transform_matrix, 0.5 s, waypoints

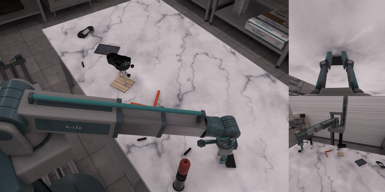R 671 -377 30, 11 -9 -99, 59 81 -1, 28. Base. Camera 141 -568 972, 36 54 -76, 83 -56 0
matrix: -0.803 0.587 0.106 0.671 0.580 0.810 -0.089 -0.377 -0.138 -0.010 -0.990 0.030; gripper: 0.028
base: 0.000 0.000 0.000

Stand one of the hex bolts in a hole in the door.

matrix: -0.911 0.399 0.103 0.708 0.397 0.917 -0.042 -0.186 -0.111 0.003 -0.994 0.045; gripper: 0.025
